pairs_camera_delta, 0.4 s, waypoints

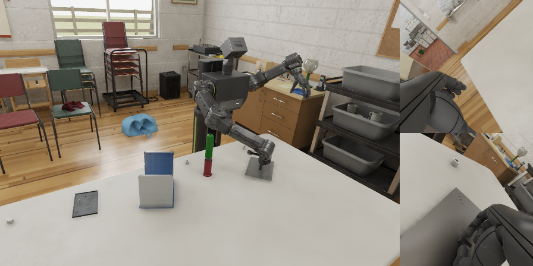R 332 190 1429, -5 89 44, 32 -41 86, 7, tips 15 25 91, 15 53 92, 5 36 62, -9 33 55, -18 33 50. L 566 -223 1502, -5 90 44, -54 -40 74, 81, tips 13 10 103, 18 -89 104, 3 -90 105, -11 -90 102, -24 -88 86. Base. Camera 791, 5 -90 -44

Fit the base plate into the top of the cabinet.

R: position x=+0 y=+5 z=+3 rotation rx=-0.1 ry=+0.1 rz=+0.5 grip=-1 thumb thumb_x=+0 thumb_y=+2 thumb_z=+0 index index_x=+0 index_y=-1 index_z=+0 middle middle_x=+0 middle_y=+0 middle_z=+0 ring ring_x=+0 ring_y=+0 ring_z=+1 little little_x=+0 little_y=+1 little_z=+0 | L: position x=+0 y=+0 z=+0 | base forward=+0 left=+0 turn_left=+0.0
